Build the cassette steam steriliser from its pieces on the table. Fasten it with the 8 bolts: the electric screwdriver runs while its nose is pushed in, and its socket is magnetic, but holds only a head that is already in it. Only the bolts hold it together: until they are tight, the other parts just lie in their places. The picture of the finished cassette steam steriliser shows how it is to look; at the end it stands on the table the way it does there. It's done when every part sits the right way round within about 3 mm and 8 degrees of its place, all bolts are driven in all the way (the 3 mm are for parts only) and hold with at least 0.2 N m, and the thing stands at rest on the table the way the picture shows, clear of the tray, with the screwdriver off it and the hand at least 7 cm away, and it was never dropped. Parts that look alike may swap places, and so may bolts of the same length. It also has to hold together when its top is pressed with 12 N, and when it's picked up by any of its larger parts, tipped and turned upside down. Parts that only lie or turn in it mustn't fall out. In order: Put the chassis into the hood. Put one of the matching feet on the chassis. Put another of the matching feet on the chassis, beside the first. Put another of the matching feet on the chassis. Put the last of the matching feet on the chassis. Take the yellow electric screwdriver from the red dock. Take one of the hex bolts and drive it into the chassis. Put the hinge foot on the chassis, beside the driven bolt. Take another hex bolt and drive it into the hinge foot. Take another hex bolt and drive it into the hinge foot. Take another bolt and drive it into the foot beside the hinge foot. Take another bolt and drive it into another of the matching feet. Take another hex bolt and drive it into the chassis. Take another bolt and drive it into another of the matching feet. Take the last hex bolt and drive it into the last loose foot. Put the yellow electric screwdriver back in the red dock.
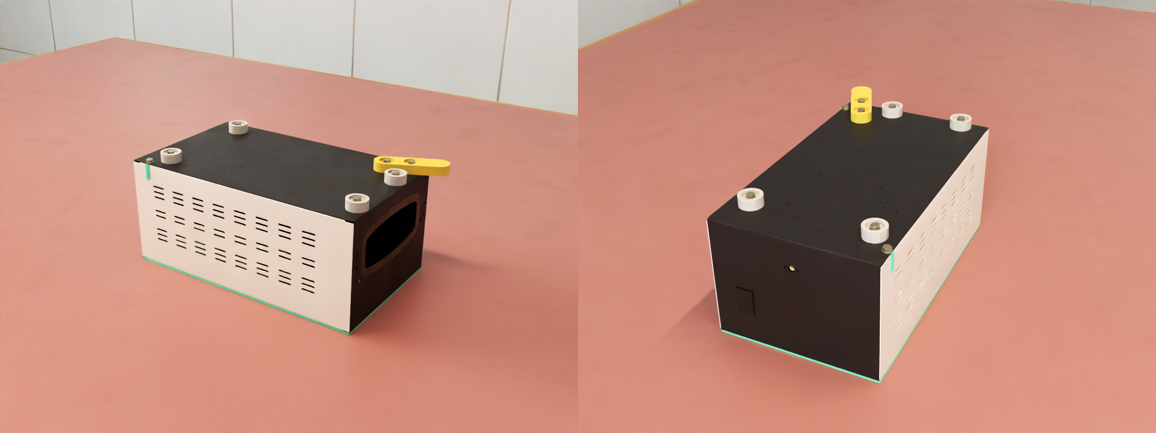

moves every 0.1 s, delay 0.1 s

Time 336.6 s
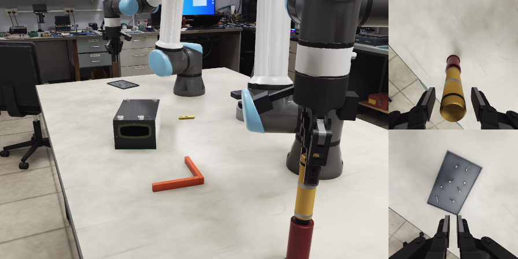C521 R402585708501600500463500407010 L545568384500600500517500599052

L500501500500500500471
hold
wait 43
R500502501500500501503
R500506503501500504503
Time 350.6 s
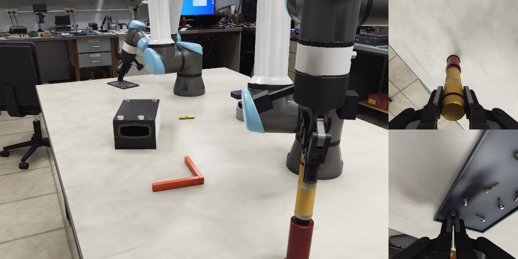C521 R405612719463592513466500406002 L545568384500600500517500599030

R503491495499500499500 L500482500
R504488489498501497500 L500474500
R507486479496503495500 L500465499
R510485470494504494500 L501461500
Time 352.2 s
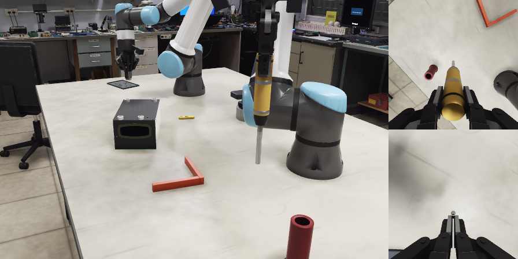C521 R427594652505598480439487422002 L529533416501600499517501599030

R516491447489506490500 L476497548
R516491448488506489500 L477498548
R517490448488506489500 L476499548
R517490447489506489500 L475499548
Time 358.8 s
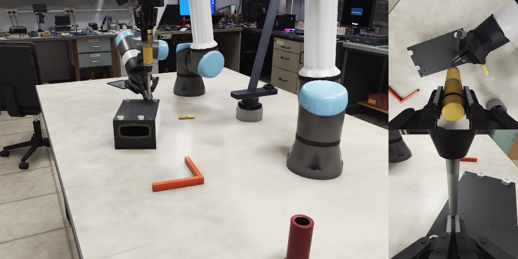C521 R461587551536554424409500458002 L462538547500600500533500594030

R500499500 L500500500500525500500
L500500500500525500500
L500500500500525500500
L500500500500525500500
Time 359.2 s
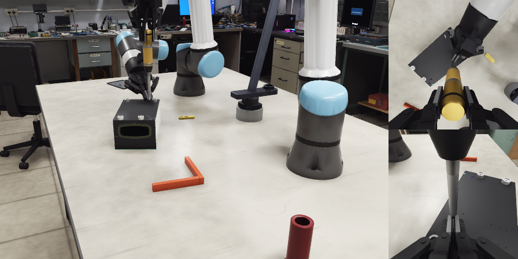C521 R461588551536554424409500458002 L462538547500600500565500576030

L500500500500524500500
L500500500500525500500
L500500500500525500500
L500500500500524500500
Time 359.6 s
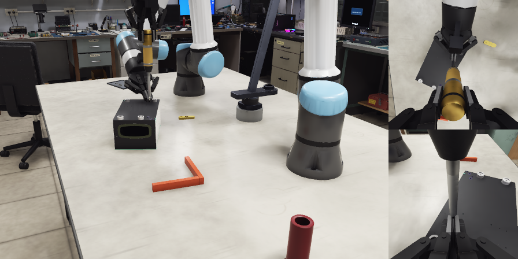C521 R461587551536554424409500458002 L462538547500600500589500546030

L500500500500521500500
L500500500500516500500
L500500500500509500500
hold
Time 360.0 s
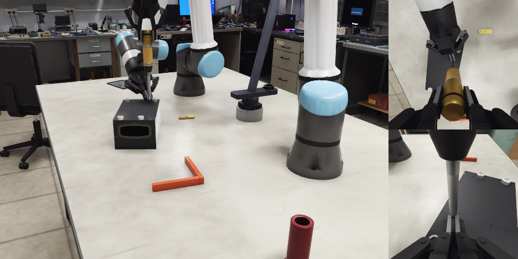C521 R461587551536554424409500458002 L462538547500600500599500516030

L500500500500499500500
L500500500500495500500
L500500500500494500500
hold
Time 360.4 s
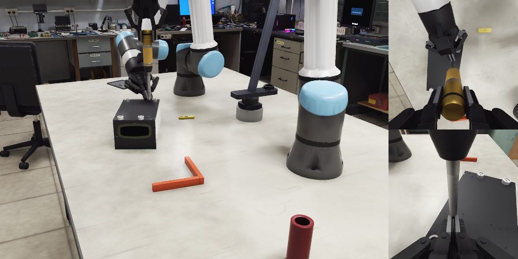C521 R461587551536554424409500457002 L462538547500600500599500515030

hold
hold
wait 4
R500500500500500500514
R500500500500500500504
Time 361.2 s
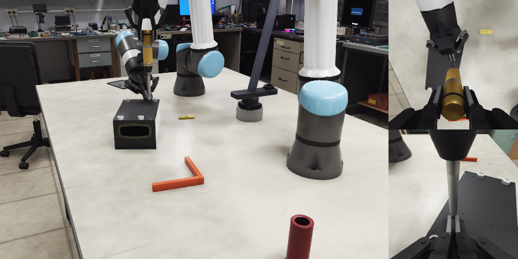C521 R461587551536554424409500458002 L462538547500600500598500520030

hold
hold
hold
hold
hold
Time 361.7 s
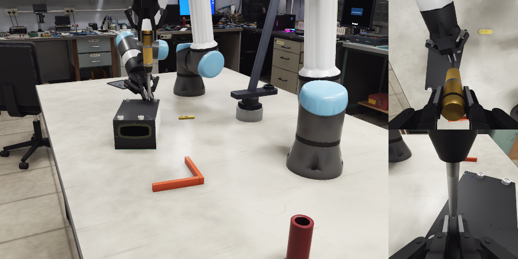C521 R461587551536554424409500458010 L462538547500600500598500520030

hold
hold
hold
hold
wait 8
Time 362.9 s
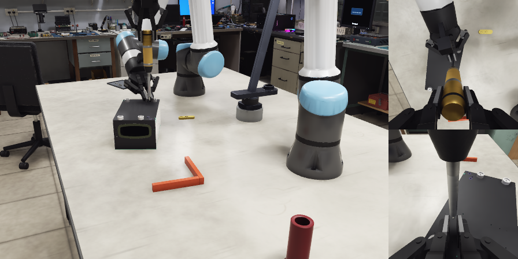C521 R461587551536554424409500458010 L462538547500600500598500520030

L500498500
L500496500
L501492499
L501489498
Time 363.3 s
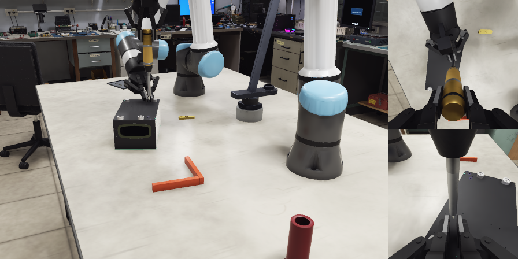C521 R461587551536554424409500458010 L462537547500600500598500520030

L501485493
L502483486
L505484478
L507488470
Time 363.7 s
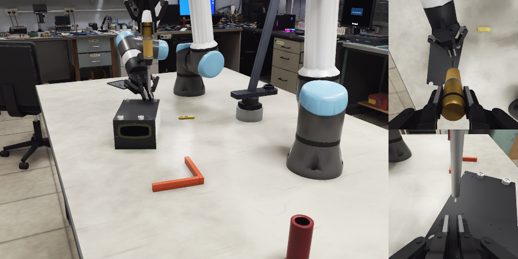C521 R461587551536554424409500458010 L463532544500600500598500519030

L508493463
L508499458
L509507459
L508512465
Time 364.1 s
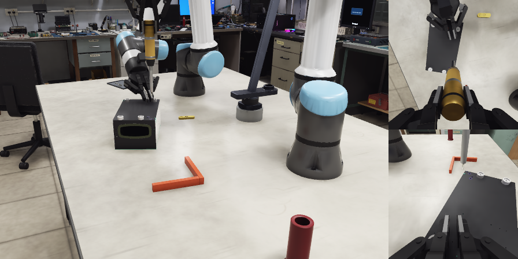C521 R461587551536554424409500458010 L466529528500600501598500519030

L506516472
L505518479
L503516487
L502512493
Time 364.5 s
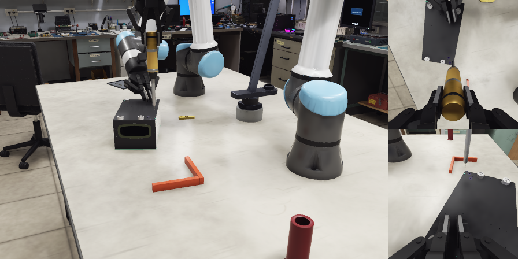C521 R461587551536554424409500458010 L469536516500600501598500520030

L500508498
L500504500
L500501500
L500500500
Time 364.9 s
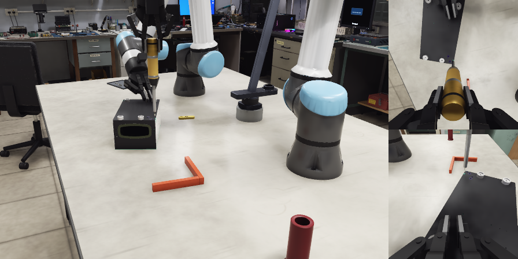C521 R461587551536554424409500458010 L470540514500600500598500520030

hold
hold
L500499500
hold
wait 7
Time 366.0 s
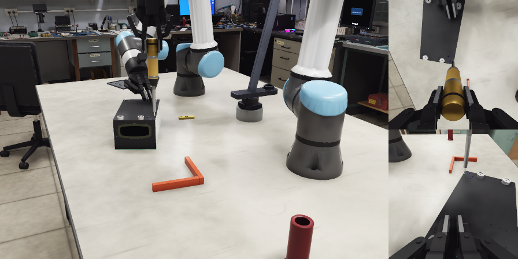C521 R461587551536554424409500458010 L470540514500600500598500520030

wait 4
L500500500
L500501500
L500502500
L500503500
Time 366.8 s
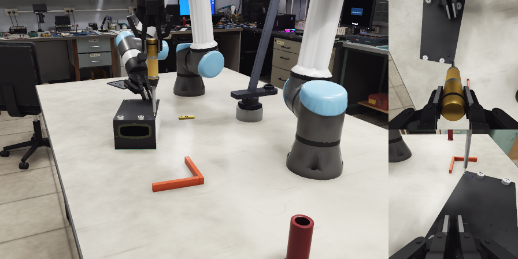C521 R461587551536554424409500458010 L470541514500600500598500520030

L500503500
L500502500
L500501500
L500501500
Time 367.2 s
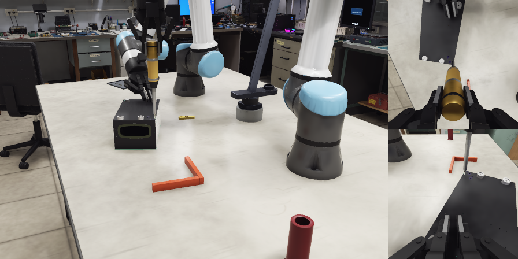C521 R461587551536554424409500458010 L470542514500600500598500520030

hold
hold
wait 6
L500500500
L500501500
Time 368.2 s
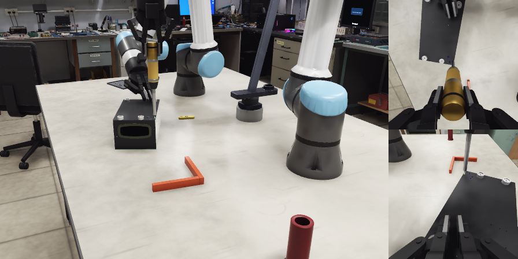C521 R461587551536554424409500458010 L470543514500600500598500520030

L500501500
L500502500
L500502500
hold
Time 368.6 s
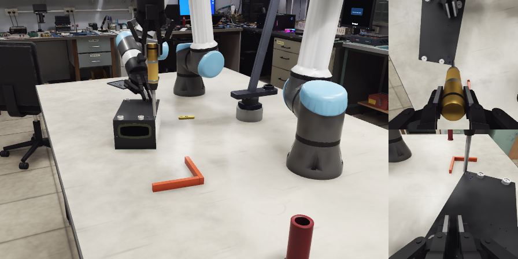C521 R461587551536554424409500458010 L470544514500600500598500520030

L500500500
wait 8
L500500500
L500501500
L500503500
L500504500
L500505500
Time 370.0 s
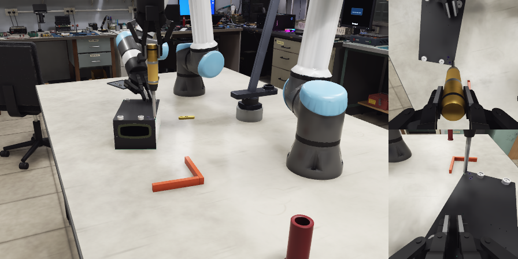C521 R461587551536554424409500458010 L470544514500600500598500520030

hold
hold
hold
hold
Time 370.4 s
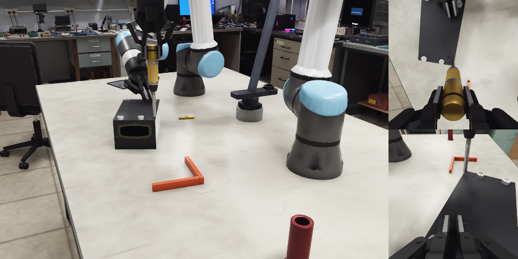C521 R461587551536554424409500458010 L469545514500600500598500520030

hold
hold
hold
hold
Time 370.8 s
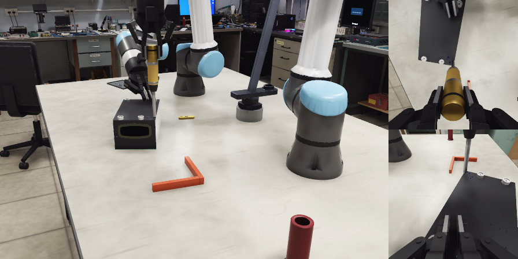C521 R461587551536554424409500458010 L469545514500600500598500520030

L500503500
hold
hold
hold
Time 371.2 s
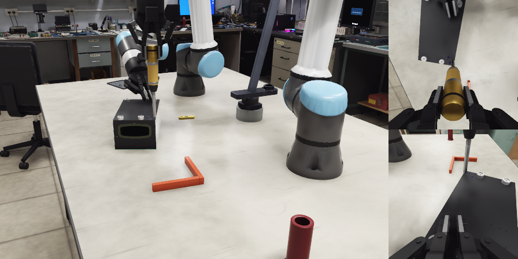C521 R461587551536554424409500458010 L469545514500600500598500520030

hold
hold
hold
hold
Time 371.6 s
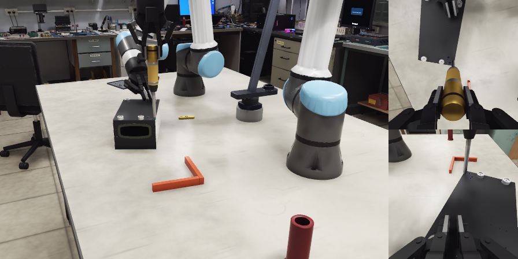C521 R461587551536554424409500458010 L469545514500600500598500520030

hold
hold
hold
L500503500
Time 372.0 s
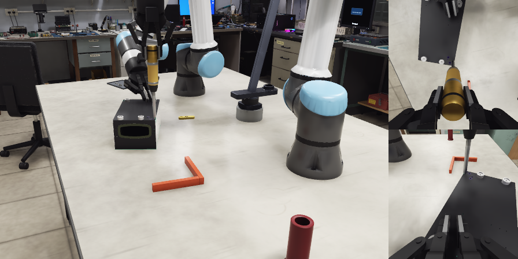C521 R461587551536554424409500458010 L469545514500600500598500520030

hold
L500504500
hold
hold
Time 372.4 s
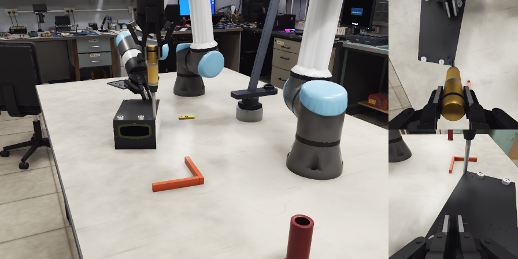C521 R461587551536554424409500458010 L469545514500600500598500520030

L500503500
hold
hold
L500503500
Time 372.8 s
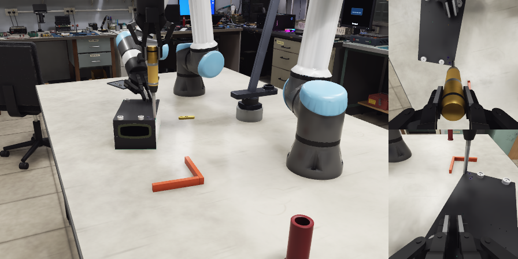C521 R461587551536554424409500458010 L469546514500600500598500520030

hold
hold
L500504500
hold
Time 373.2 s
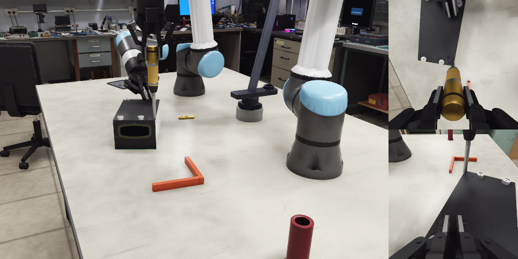C521 R461587551536554424409500458010 L470546514500600500598500520030

hold
hold
hold
hold
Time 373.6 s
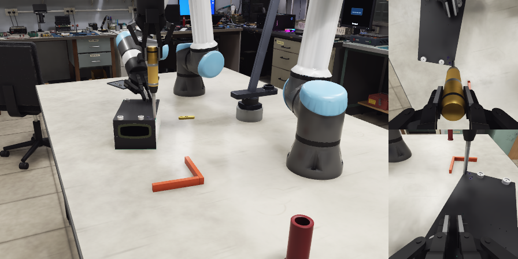C521 R461587551536554424409500458010 L470546514500600500598500520030

hold
L500503500
hold
hold
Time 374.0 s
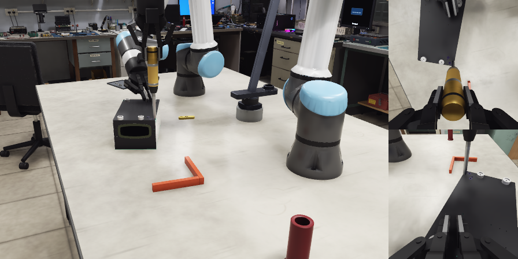C521 R461587551536554424409500458010 L470546514500600500598500520030

L500503500
hold
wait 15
R500501500
R500502500
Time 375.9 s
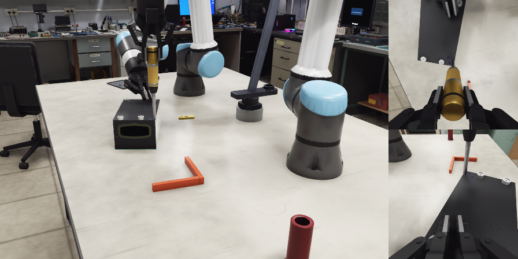C521 R461587551536554424409500458010 L470546514500600500598500520030

R500503500
R500503500 L500502500
R500503500 L500499500
L500496500
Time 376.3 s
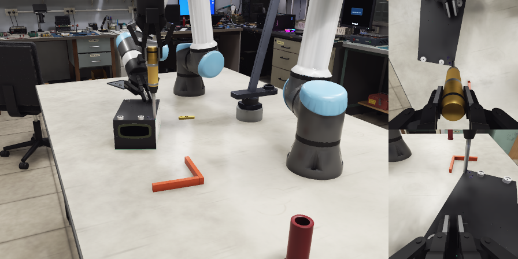C521 R461589551536554424409500458010 L470546514500600500598500520030

L500492501
L500485501
L500480500
L500481499
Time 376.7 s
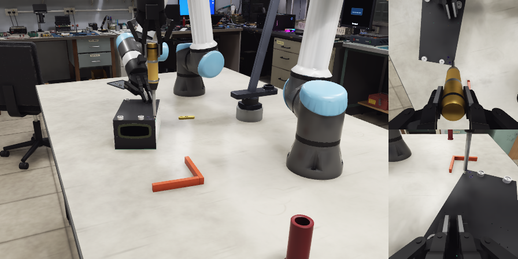C521 R461589551536554424409500457010 L470543514500600500598500520030

L500483500
R500500500 L500486500
R500498500 L500491500
R500497500
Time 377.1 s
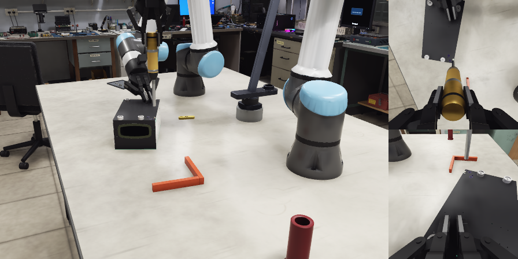C521 R461589551536554424409500458010 L470536514500600500598500520030

R500496500 L500498500
hold
hold
hold
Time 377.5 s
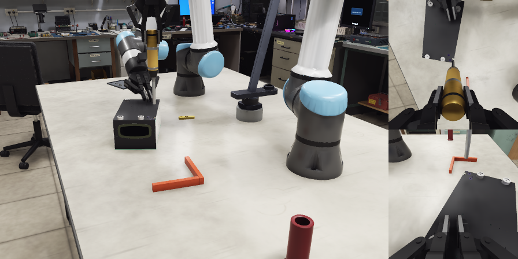C521 R461587551536554424409500458010 L470534514500600500598500520030

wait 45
L500498499
R499498502 L500496498
R497495506 L501493494
R496491509 L504490487
R496488512500499501500 L506488478
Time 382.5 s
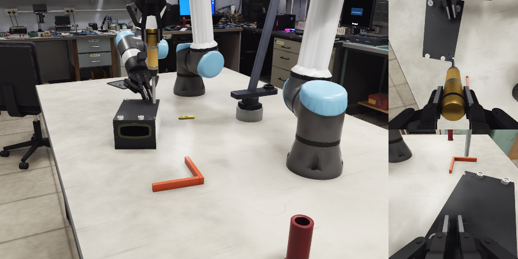C521 R460586552536554424409500458010 L470533513500600500598500519030

R496484515501498502500 L509488469
R500481516502495504520 L512488461
R505481515504492507500 L514488455
R512483515506488510500 L514488450
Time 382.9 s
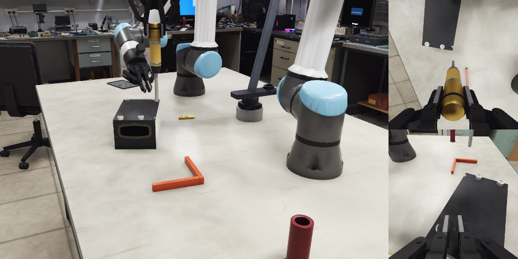C521 R459580558537555425411498454011 L474528500500600501598500519030

R518488514508484513500 L514489449
R521492513509481515500 L514490450
R523496512509480515500 L515490451
R524500512509480516500 L514490454
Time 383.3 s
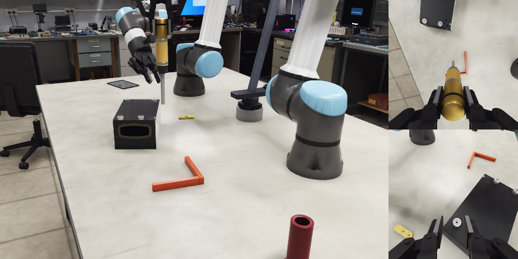C521 R465575564540566437421490439030 L479524481500600501598500519030

R523505512509480516500 L512491461
R523508512510480516500 L509493469
R523511512510480516500 L506496479
R523515513509480516500 L504497488
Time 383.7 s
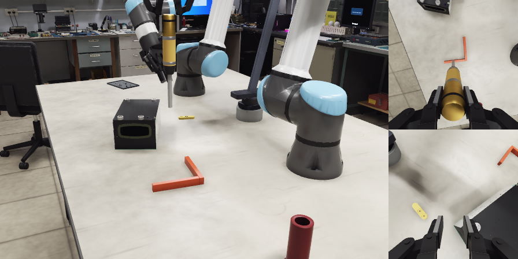C521 R476576570538584461450483415030 L485520461499600501598500520030

R523519513508480516500
R523523513509480516500 L500499499
R522527512509481516500
R521530511508482515500
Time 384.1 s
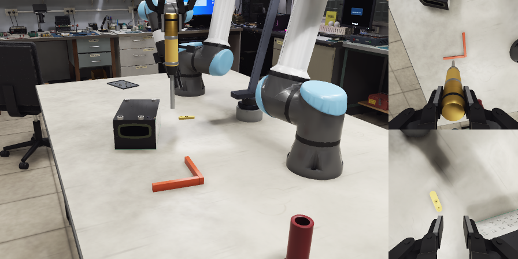C521 R486584576524595483482487402030 L486520458500600500598500520030

R520532511507483514500
R517532510506486512500
R513532508505489510500
R509528505503492506500
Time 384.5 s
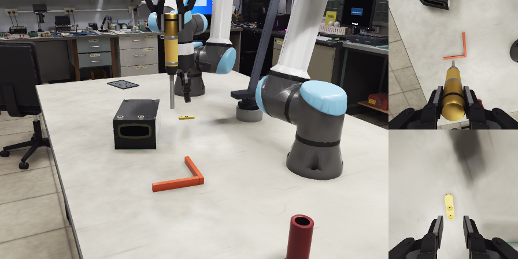C521 R494598580506600497509497400030 L486520458500600500598500520030

R505522503501495503500
R502516501500498502500
R501510500
R501506500500500500500
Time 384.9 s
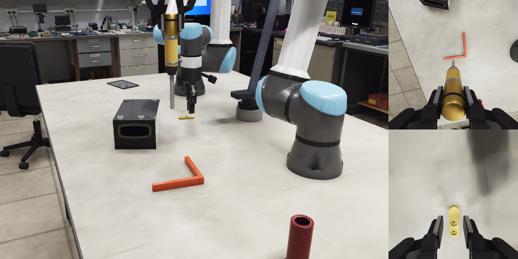C521 R496608581499600501518501402030 L486520458500600500598500520030

R500502500
hold
hold
hold
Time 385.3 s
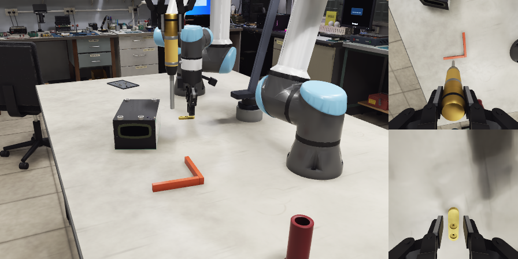C521 R497609581499600501518501402030 L486520458500600500598500520030

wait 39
R500502500
R500504500
R500506500
R500507500
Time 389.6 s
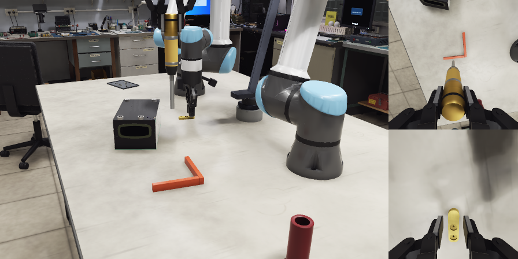C521 R497610582499600501518501402030 L486520458500600500598500520030

R500506500
R500504499
hold
hold
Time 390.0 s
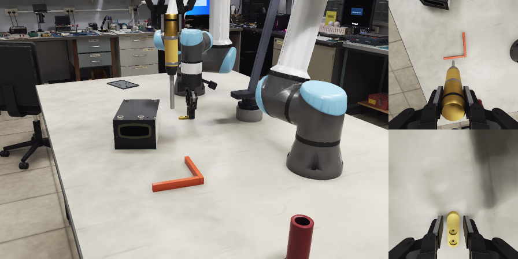C521 R497613581499600501518501402030 L486520458500600500598500520030

R500500500500500500470
hold
hold
R500500500
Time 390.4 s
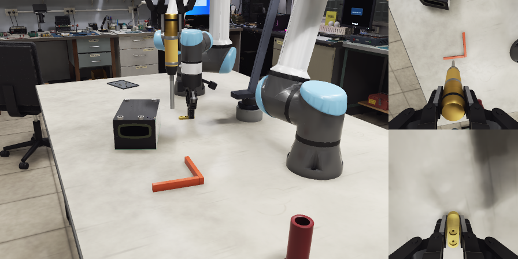C521 R497613581499600501518501402017 L486520458500600500598500520030

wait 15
R500499500
R500496500
R500491499
R499484497500502500500
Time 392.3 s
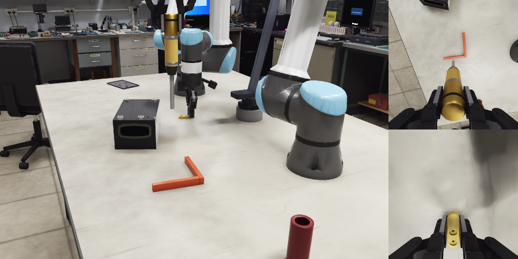C521 R497612581499600501518501402017 L486520458500600500598500520030

R497477494500504500500
R495471488501506500500
R493465481501509500500
R490461475500512499500
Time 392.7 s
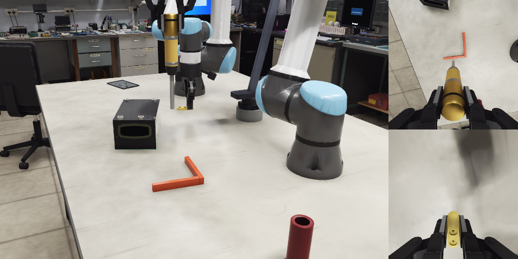C521 R495603578499600501512501401017 L486520458500600500598500520030

R488461470500515499500
R486461466500517500500
R485464463501519500500
R484468460500520500500
